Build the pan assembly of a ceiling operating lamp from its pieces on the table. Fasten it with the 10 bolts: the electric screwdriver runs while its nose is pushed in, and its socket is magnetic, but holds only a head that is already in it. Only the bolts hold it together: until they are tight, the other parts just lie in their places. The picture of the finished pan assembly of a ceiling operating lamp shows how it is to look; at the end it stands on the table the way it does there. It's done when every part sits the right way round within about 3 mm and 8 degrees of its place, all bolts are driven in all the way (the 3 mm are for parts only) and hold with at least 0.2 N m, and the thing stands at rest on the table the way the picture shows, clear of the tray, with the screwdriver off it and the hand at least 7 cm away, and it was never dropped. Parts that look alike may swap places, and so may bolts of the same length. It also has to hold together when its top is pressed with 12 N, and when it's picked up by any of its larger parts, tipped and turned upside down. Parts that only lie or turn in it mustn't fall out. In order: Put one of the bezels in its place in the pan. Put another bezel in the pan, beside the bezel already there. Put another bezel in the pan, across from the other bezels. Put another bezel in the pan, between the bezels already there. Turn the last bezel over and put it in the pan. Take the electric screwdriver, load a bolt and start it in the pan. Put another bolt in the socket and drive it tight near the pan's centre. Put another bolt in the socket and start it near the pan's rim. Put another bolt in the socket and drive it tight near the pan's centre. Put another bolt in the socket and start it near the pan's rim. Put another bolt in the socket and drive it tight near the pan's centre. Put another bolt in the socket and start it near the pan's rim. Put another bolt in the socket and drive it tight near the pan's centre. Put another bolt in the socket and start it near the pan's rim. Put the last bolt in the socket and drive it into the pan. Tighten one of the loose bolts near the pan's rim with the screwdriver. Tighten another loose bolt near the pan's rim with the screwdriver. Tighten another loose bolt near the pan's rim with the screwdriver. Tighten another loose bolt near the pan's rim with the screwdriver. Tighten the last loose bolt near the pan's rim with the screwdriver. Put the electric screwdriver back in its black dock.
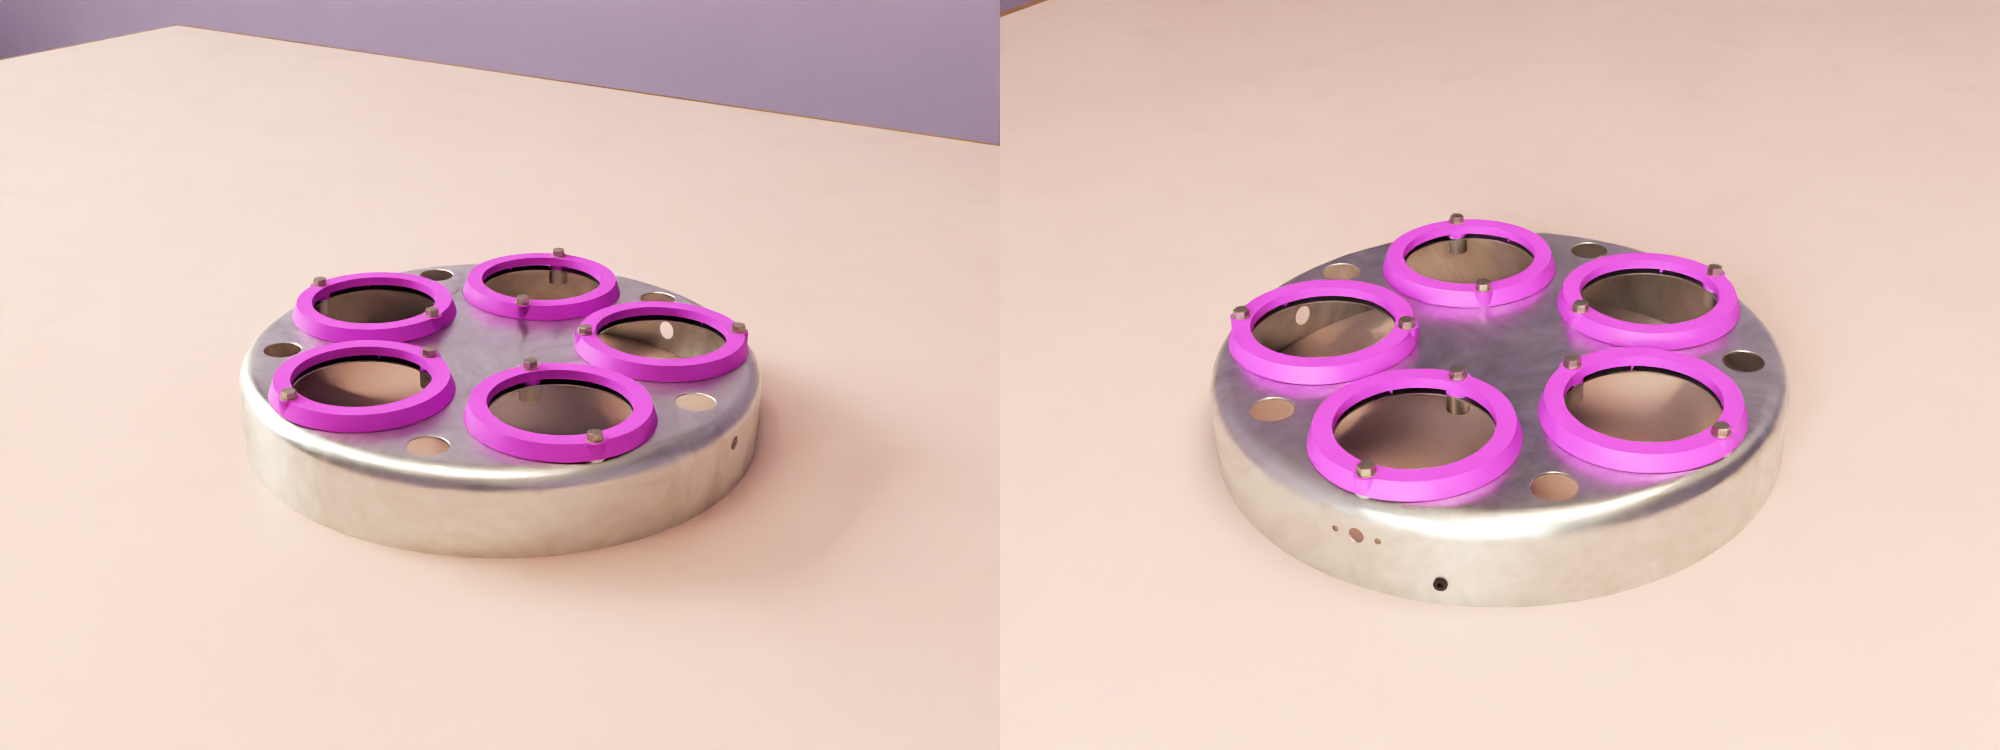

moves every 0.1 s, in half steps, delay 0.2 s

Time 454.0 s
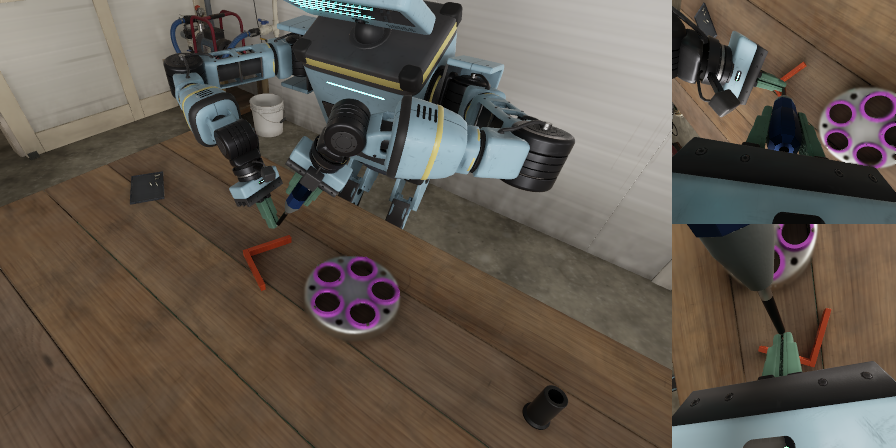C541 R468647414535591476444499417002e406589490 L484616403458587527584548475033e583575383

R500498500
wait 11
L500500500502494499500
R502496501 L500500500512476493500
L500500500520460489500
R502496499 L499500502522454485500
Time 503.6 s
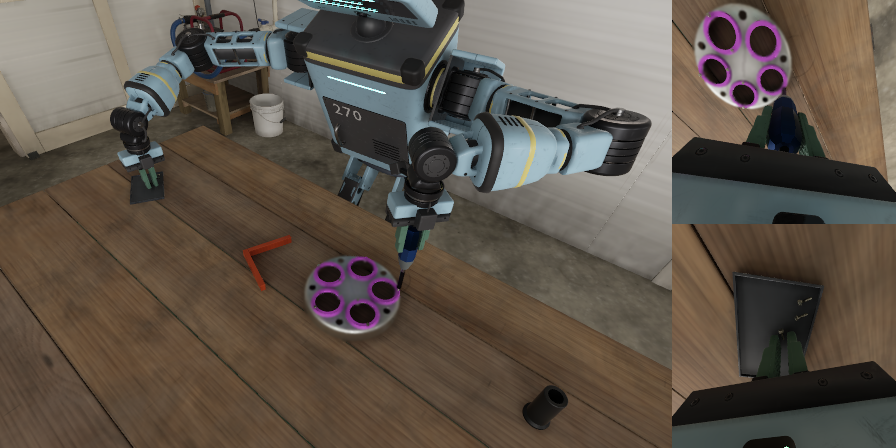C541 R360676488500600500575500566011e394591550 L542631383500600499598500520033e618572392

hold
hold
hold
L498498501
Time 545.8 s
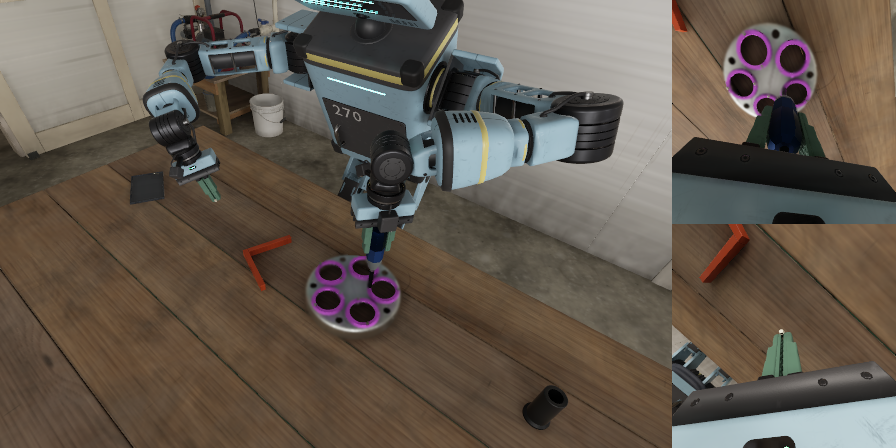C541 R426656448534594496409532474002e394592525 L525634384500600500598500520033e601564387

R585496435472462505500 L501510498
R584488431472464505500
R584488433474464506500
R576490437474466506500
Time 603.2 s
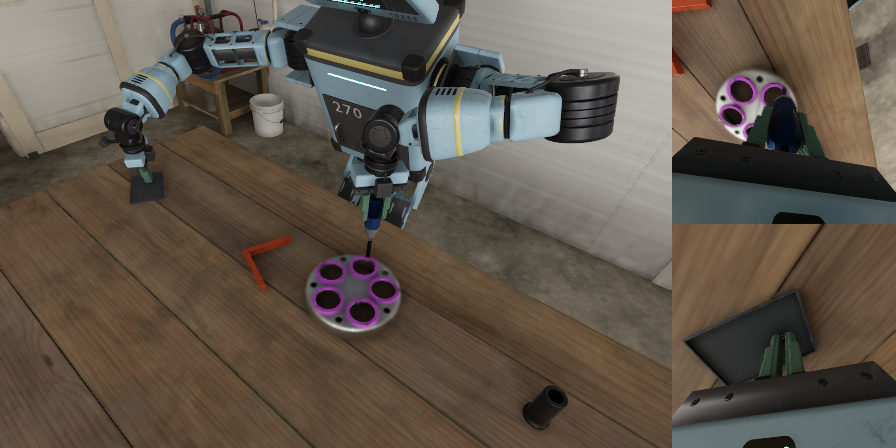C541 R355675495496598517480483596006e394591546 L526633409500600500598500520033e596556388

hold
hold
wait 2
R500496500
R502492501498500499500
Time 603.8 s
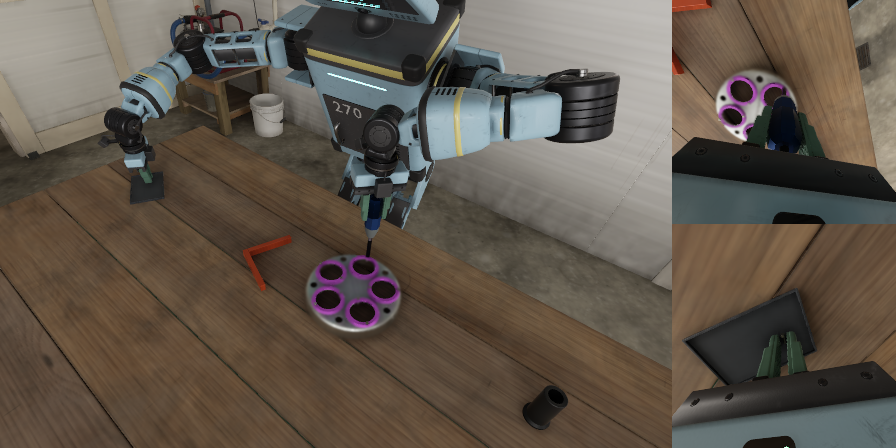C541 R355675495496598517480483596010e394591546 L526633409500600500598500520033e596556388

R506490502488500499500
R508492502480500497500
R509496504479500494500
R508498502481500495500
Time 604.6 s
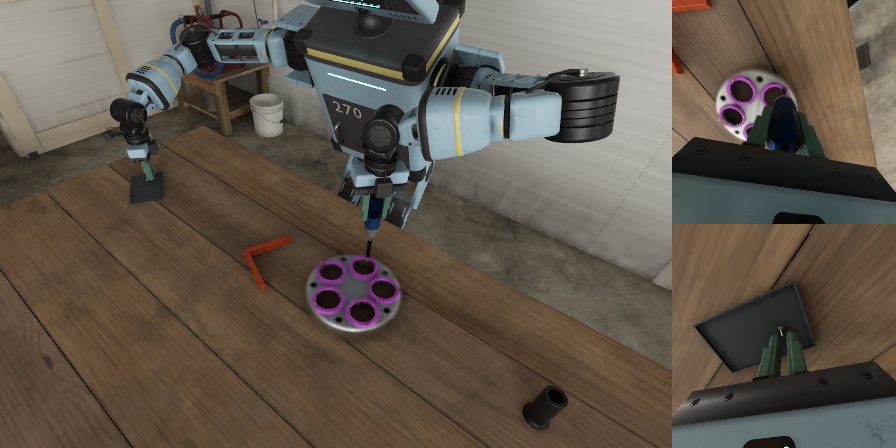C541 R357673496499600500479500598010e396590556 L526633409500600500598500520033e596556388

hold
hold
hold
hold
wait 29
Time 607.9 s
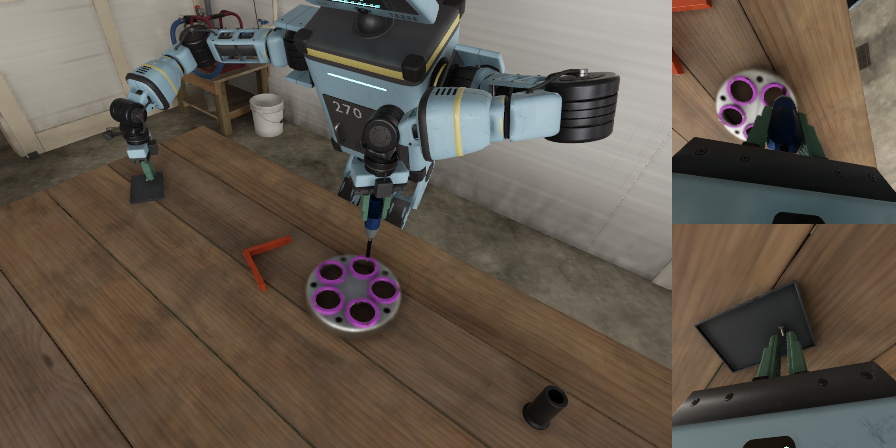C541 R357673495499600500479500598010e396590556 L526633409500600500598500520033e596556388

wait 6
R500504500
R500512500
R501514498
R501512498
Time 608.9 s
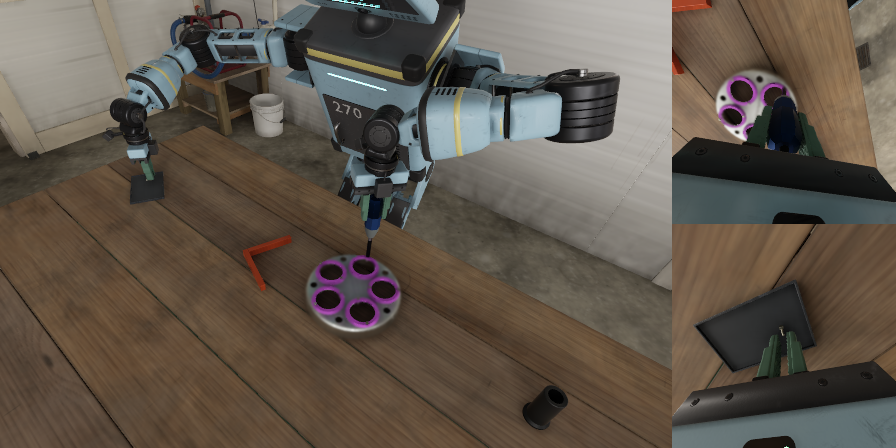C541 R357673495499600500479500598010e396590555 L526633409500600500598500520033e596556388

R500508500
hold
R500502500
R500502500
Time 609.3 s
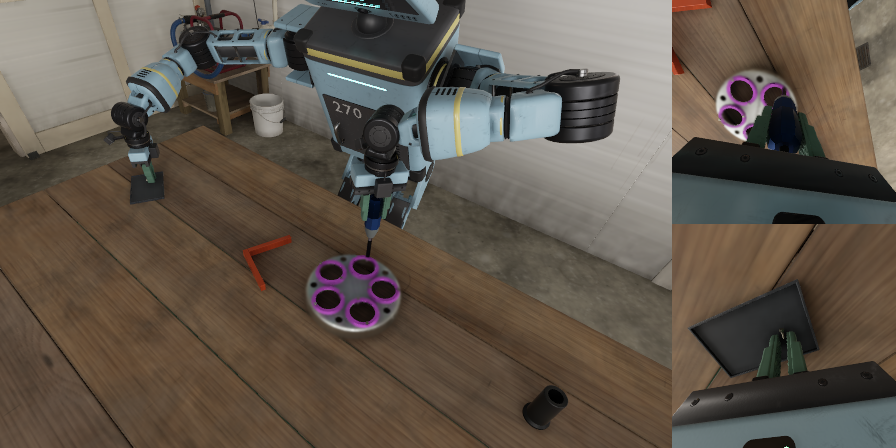C541 R357675495499600500479500598010e396591555 L526633409500600500598500520033e596556388

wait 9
R500502500500500500490
hold
hold
hold
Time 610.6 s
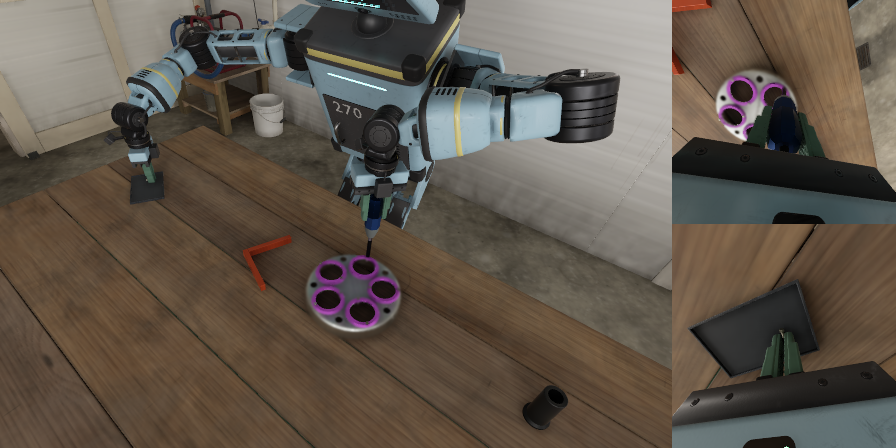C541 R357676495499600500479500598002e396591555 L526633409500600500598500520033e596556388

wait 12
R499496502 L505500495503500505500
R499490502 L516500488509500513500
R503476497500498500500 L527502482515500522500
R508466492498496499500 L535504478518500527500
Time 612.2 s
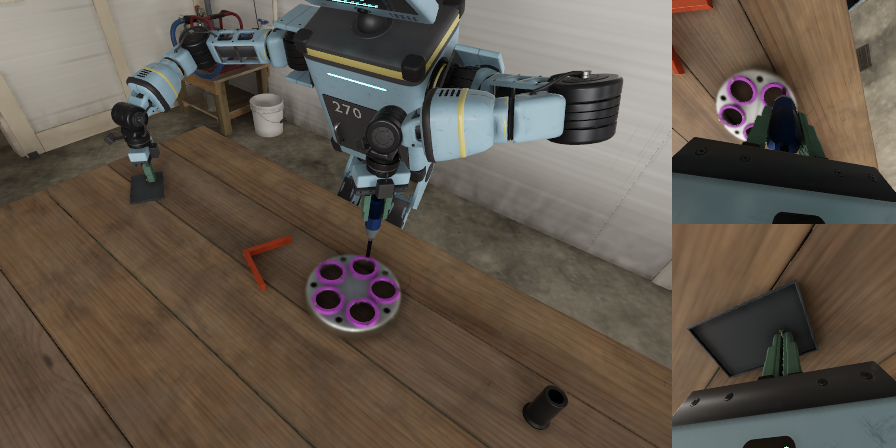C541 R357675496500600500479500598002e396591555 L527633408498600502598502519033e598556388

R519460484497488497500 L537506477519500530500
R533460478496480493500 L535508476520500528500
R551468464492470490500 L533510478518500525500
R566476453488460489500 L528512480514498524500
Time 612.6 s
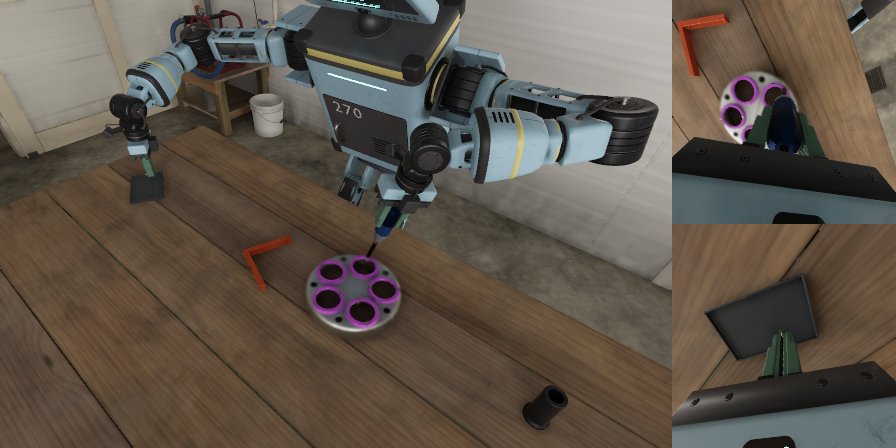C541 R360668493501600498473502596002e396589557 L534635404476596516596520521033e620568394

R579484444487452488500 L521510485511498520500
R587490438483446487500e494496482 L515508489507500512500
R588492434481446487500 L510502492502500507500
R588490434478446488500 L505494495
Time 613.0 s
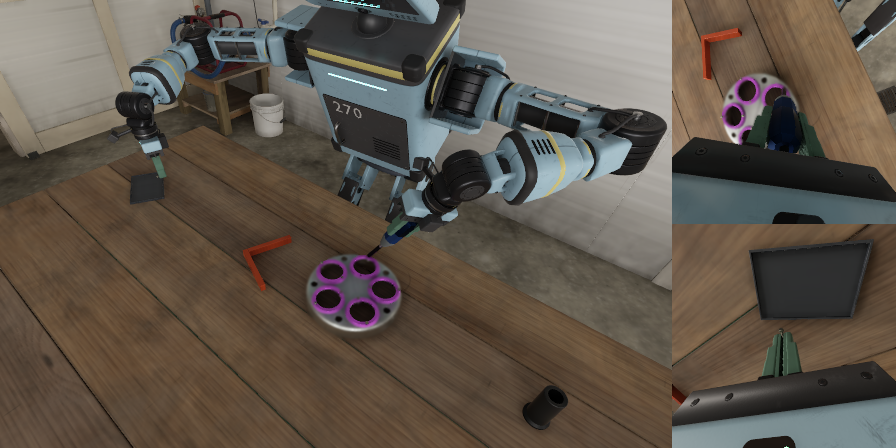C541 R375663482511599492445513583002e396588556 L539637400460588527591534525033e635577402

R590488433476446490500 L501486496498502499500
R589490434476448490500 L497482497
R591492435473448491500 L488478497499504502500
R591492435471448492500e496508466 L480474497499506502500
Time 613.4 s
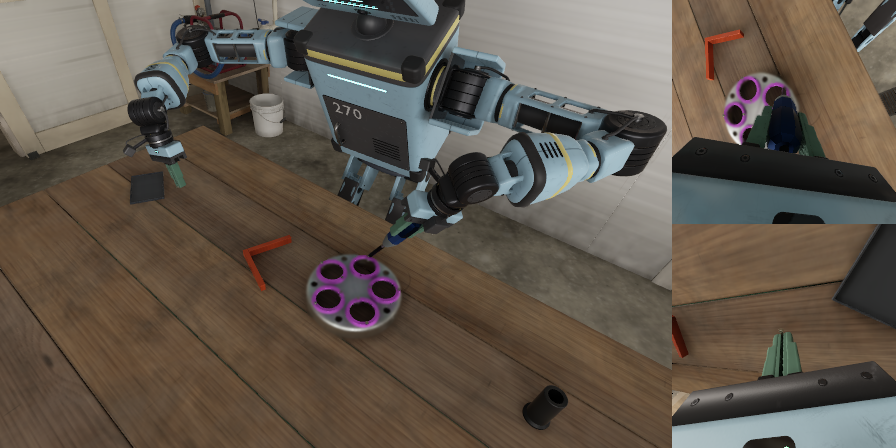C541 R395661468524596483419529551002e395589551 L540636399459587527590535524033e637578404

R589490434469450494500 L469472498497508503500
R589490434468450496500 L458470502495510505500
R591490437466452497500 L446470502493512504500e454468469
R589490436464452497500 L435468504492516506500
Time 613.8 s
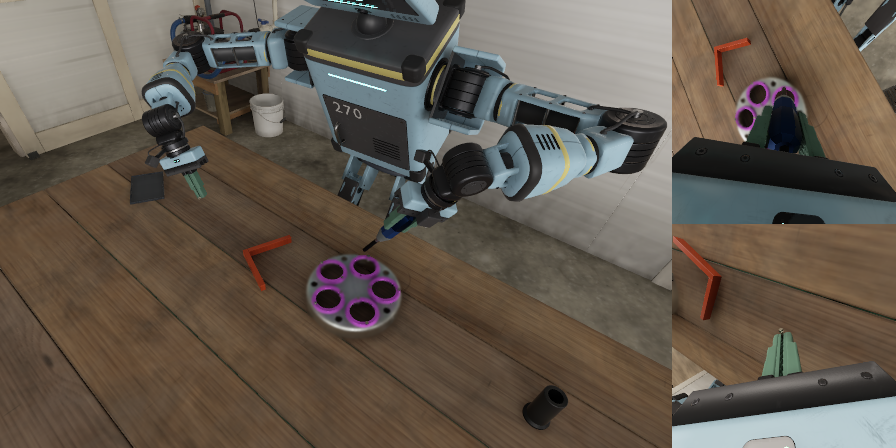C541 R415659453537589475409540509002e394591543 L535630399459587528591537519033e633576401

R587490436463454499500 L427470504492518506500
R589494436463456501500 L422474506492518506500e426468466
R588488434460456502500 L419470508492518506500
R588488434458456502500 L419472508490518506500
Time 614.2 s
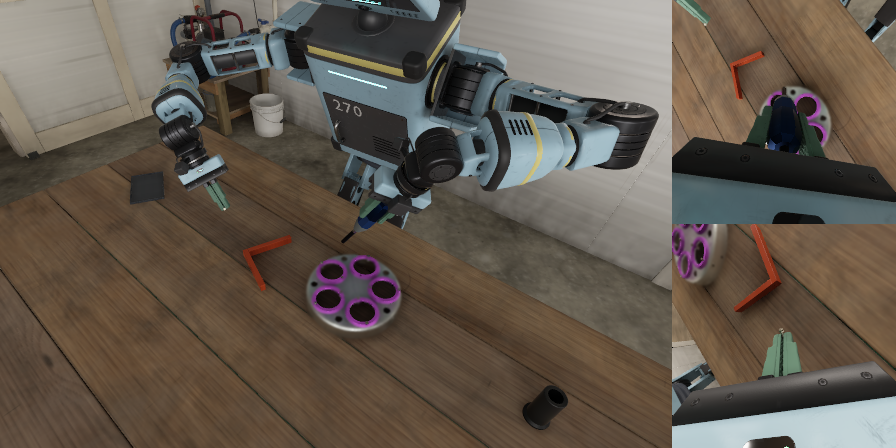C541 R434657439548581467414537466002e395595533 L520624399459587528591541505033e621569394

R585490435458460502500e511532443 L419474508492518508500e423476480
R582490439458464503500 L421474508492516508500
R573490449462470503500 L430478507492516506500
R561488456468474502500 L432476507492514506500
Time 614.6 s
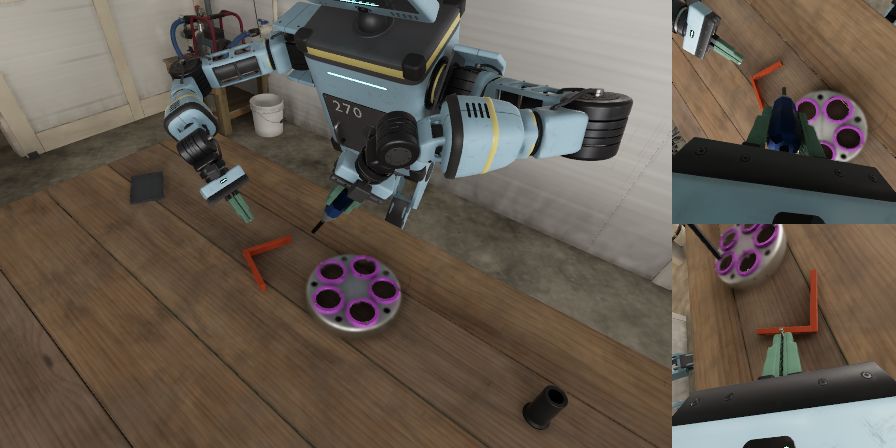C541 R453655425558571461430520431002e397602520 L503619401459587528589545490033e604563388

R545496470477482502500 L442488508495512505500
R530496479485490502500 L453492506495510505500
R515498489491494502500 L466496505497508503500
L474498506498504501500e473492501
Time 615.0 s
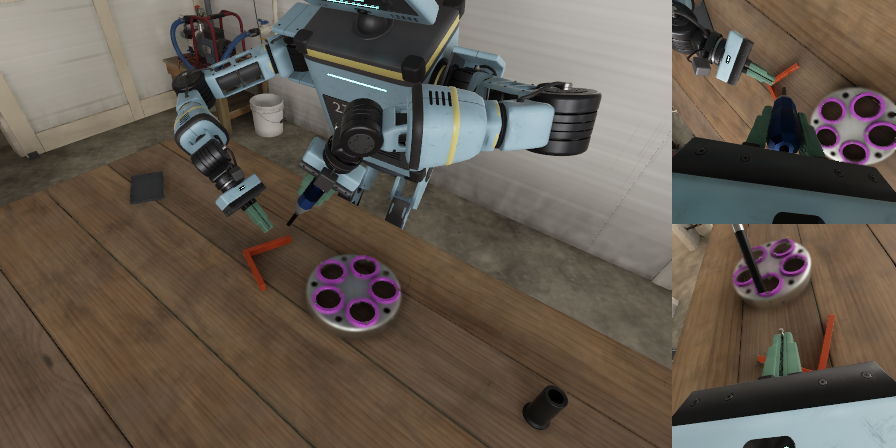C541 R465653416564563457443502418002e401608511 L489615403459587528586547479033e589560386

L484502504498502501500
L493502502
L498500501
hold
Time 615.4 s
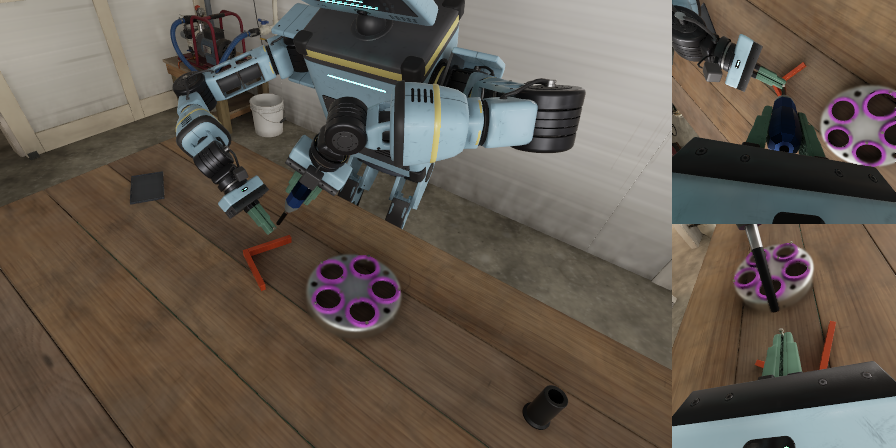C541 R466653416565563456444499417002e401609510 L484616404459587527584548475033e583560386

hold
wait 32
R502498501
R505490497
R510482494
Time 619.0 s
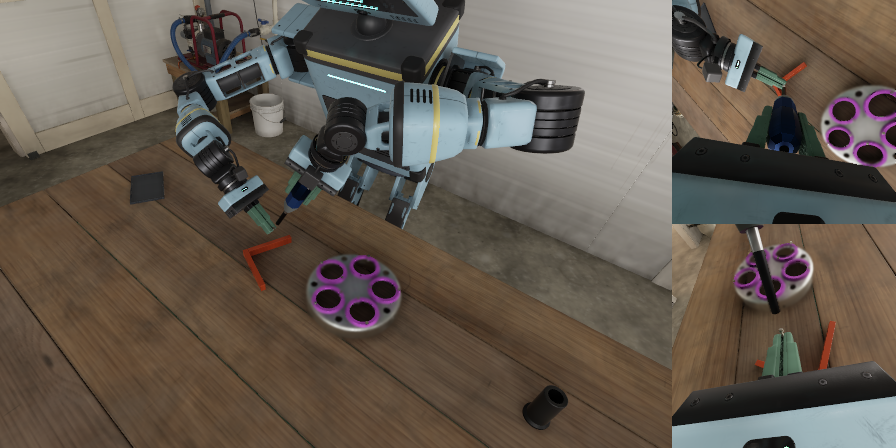C541 R466653416564563456444499417002e401609510 L484616404459587527584548475033e583560386

R510480492
R510484494
R507486498
R504490499
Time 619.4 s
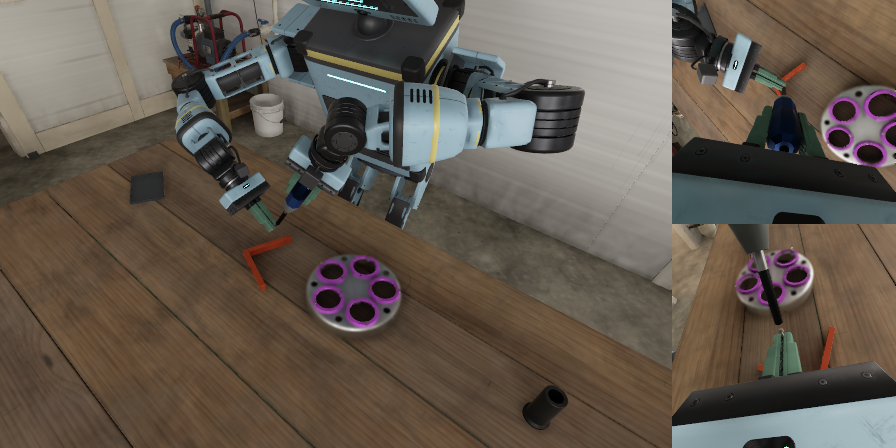C541 R468649414564563456444499417002e401607509 L484616404459587527584548475033e583560386

R502494499e499490498
R502496499
hold
hold
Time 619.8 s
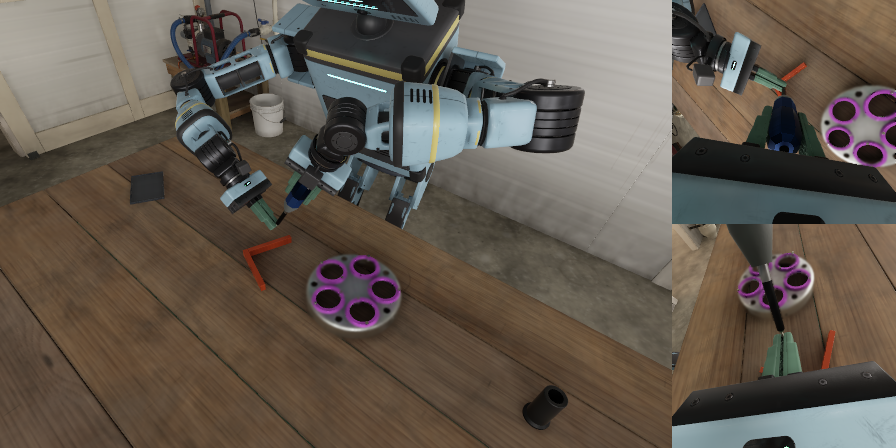C541 R469648414564563456444499417002e401606508 L484616404459587527584548475033e583560386

R500498500
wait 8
L500500500505492497500
L500500500513474491500
R500496500 L499500502518462488500
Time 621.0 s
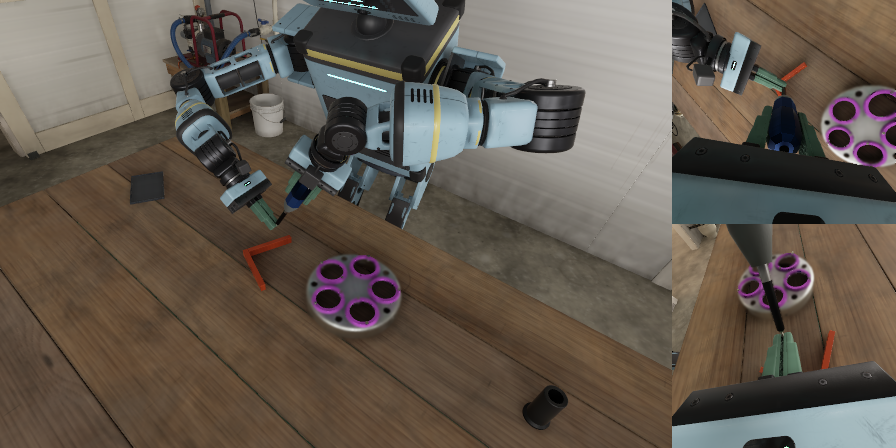C541 R469647414564563456444499417002e401605508 L484616404458587527584548476033e583560386

L499500502520460487500
L500500500520460487500
L500500500520458487500e497482505
L500500500515468489500
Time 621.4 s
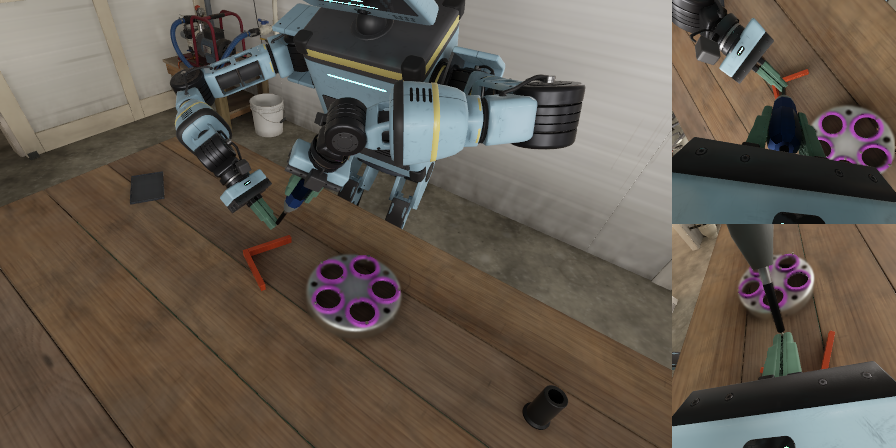C541 R469647414565563456444499417001e401605508 L484616404458587528591541506033e583558386

hold
L500500500502496499500
hold
hold
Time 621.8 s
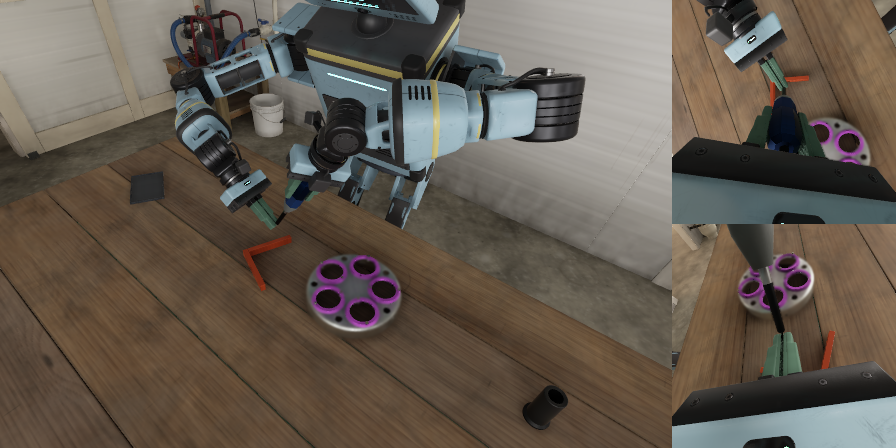C541 R469647414564563456444500417002e401605508 L484616404458587528590535526033e582556387

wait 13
R502500501500500500514
R502500501500500500508
hold
R500502500
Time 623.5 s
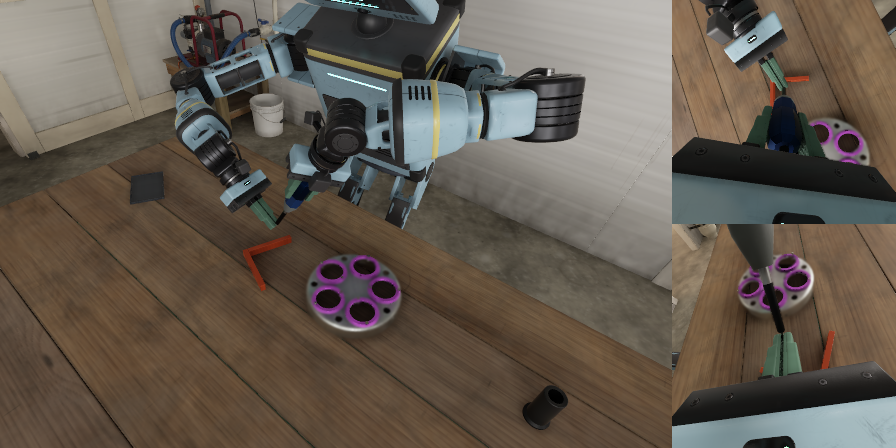C541 R469647414564563456444499417007e401605508 L484616404459587528590534527033e582556387

hold
L504494499
L511492497498500499500
L525492492495500495500
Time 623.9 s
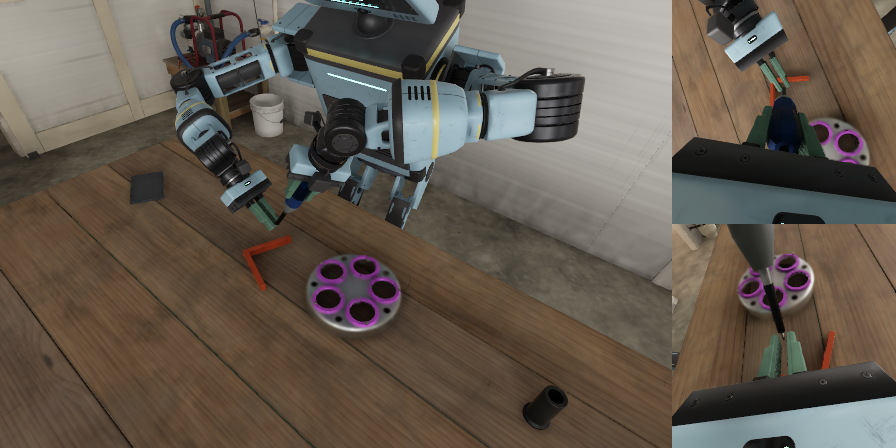C541 R469647414564563456444499417009e401605507 L483616404459587528590534527033e582556387

L540498490493502488500
L556504484488502482500
L572510477484500475500e526474513
L587516475481500470500
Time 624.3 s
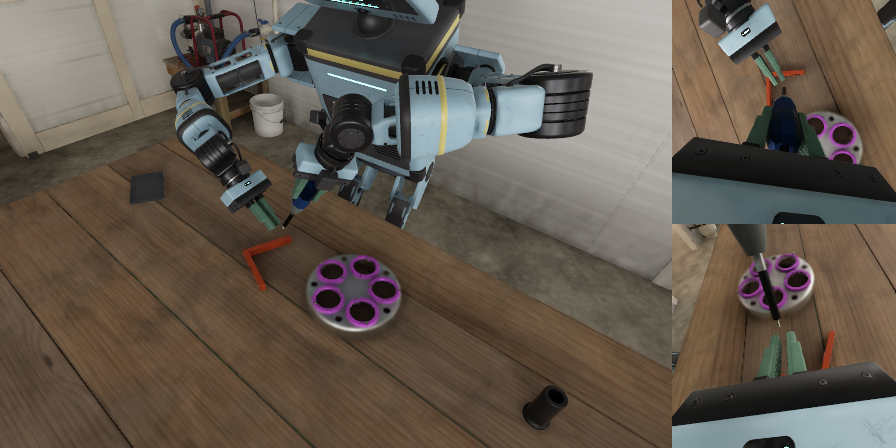C541 R469647414564563456444499417009e401605507 L489615402463589525592531525033e585554387

R501500498 L593524477479502468500
R506500493500496500500 L587526477479502470500e526504503
R514506485500492500500 L575530480482502473500e522520495
R523510475502486501500 L558530484487500480500e517524492
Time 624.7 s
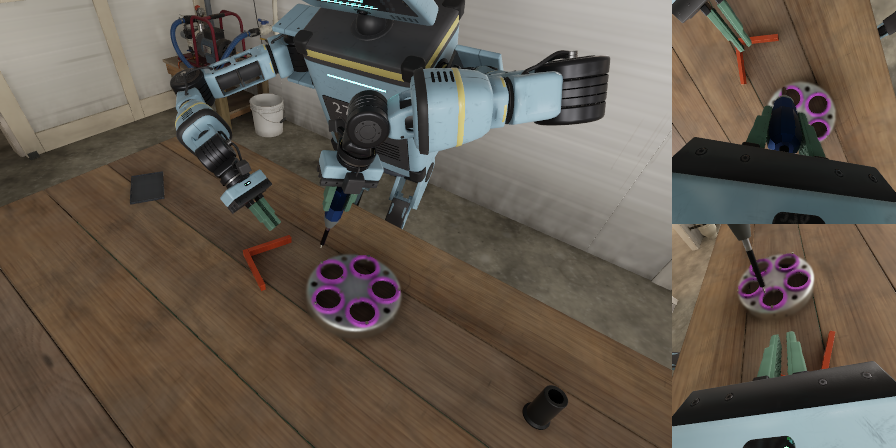C541 R469647414564563456444499417009e401605507 L506619397482598512597515521033e591550390

R534512463502480501500 L538526489491500485500
R546518452500474500500 L520522495
R552524443500468500500 L509520498499500496500
R558524437501466498500 L504512499498500499500
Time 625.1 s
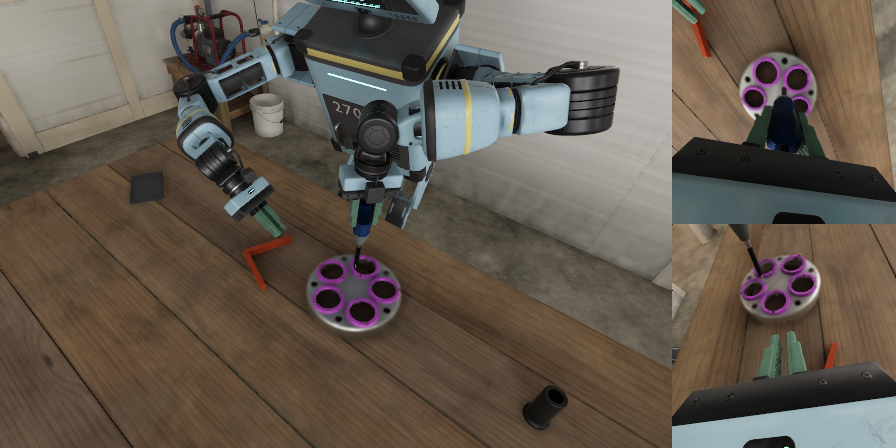C541 R474649408568563464453500412009e406607499 L519625394498600501598502520033e595554389

R558526437499466496500 L502506501
R552526443497470495500
R541524453497476495500 L500500500
R529522466499482498500
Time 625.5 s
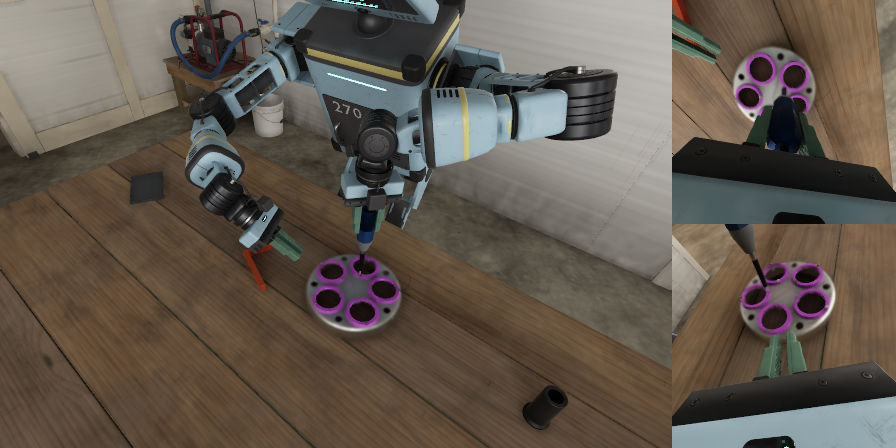C541 R486655395577562482477501403009e424612479 L520629393499600500598500520033e595555388

R520520478499488498500
R509514488
R503510495
R501506498500500500500
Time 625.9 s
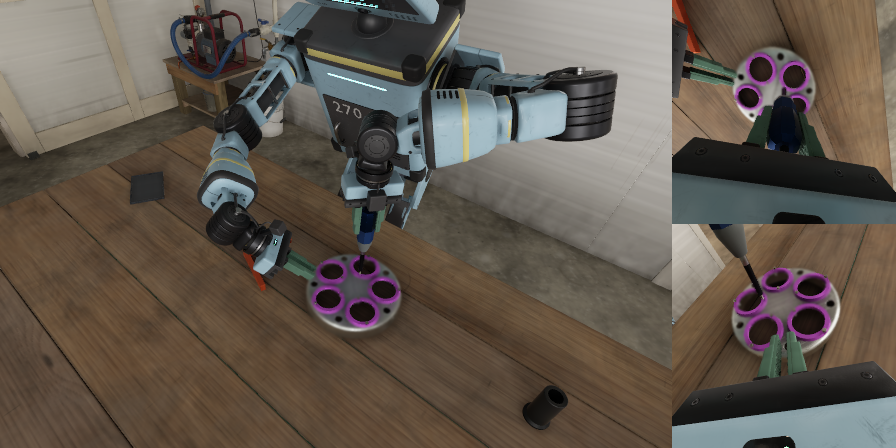C541 R493659388580559494492500400009e442613467 L520629393499600500598500520033e595555388

hold
R500500500
hold
hold
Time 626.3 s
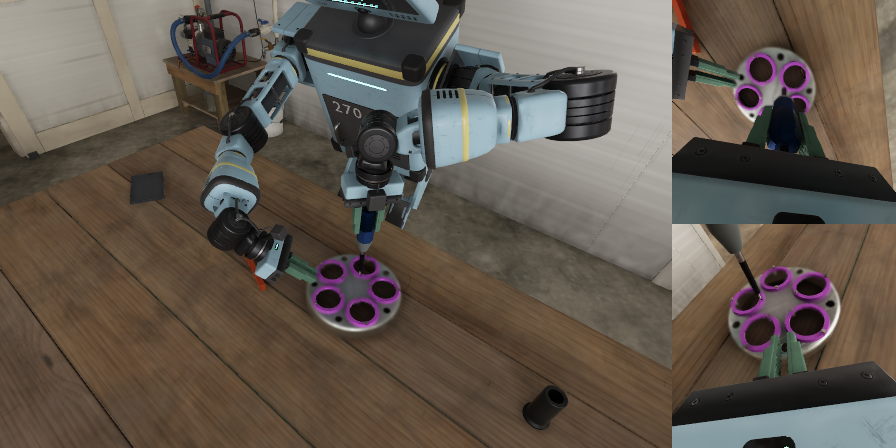C541 R494661387581559494492500400009e444613465 L520629393499600500598500520033e595555388

hold
hold
hold
hold
hold
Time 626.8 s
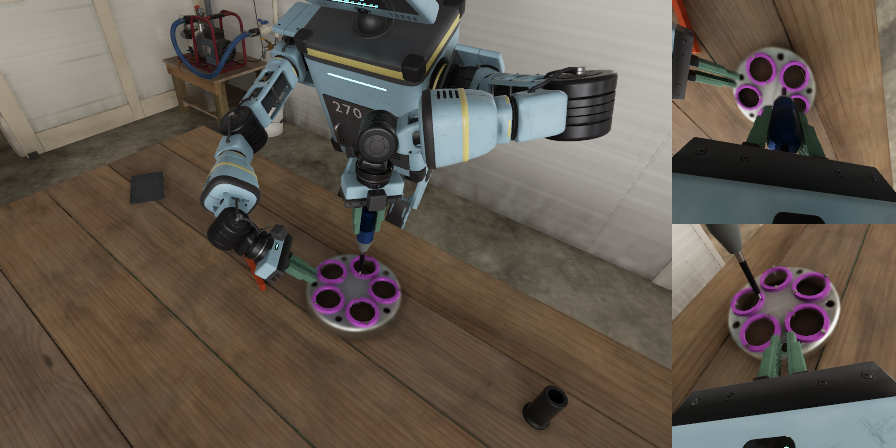C541 R494661387581559494492500400009e444613466 L520629393499600500598500520033e595555388

hold
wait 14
L502502501
L504506501
hold
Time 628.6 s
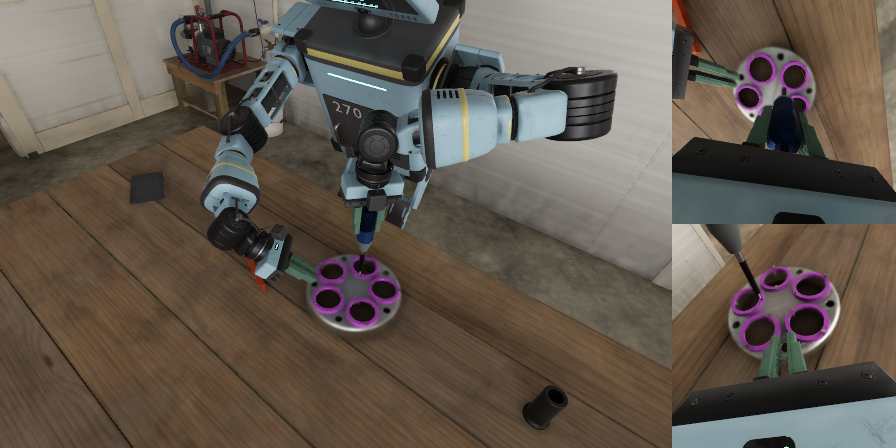C541 R494661387581559494492500400009e444613466 L520629393499600500598500520033e595555388

L502502501
L500504500
L500504500
hold
